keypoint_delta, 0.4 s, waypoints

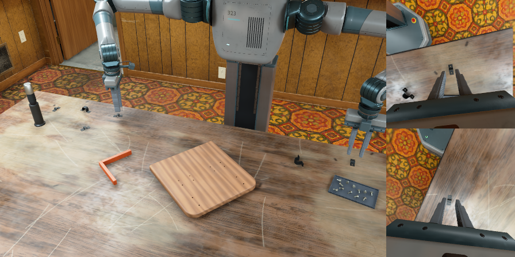R -351 804 1342, 1 100 0, -2 0 -100, 30. L 590 805 999, 1 100 1, 92 -1 -39, 30. Base. Camera 857, -1 57 82, 100 1 0

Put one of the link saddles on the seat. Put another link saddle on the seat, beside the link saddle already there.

R490539504500501500500501500 L502539499499500499499500499 B500500500
